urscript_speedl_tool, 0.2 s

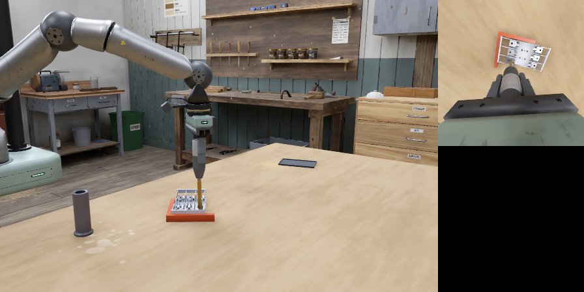R -56 265 1052, 0 100 0, -32 0 95, 36. Base. Camera 430, 0 22 98, 100 0 0

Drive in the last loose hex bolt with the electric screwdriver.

speedl(in_tool([0.013, -0.020, 0.004, -0.13, -0.09, 0.00]), a=5)
rq_move(194)
set_base([0.000, 0.000, 0.00])
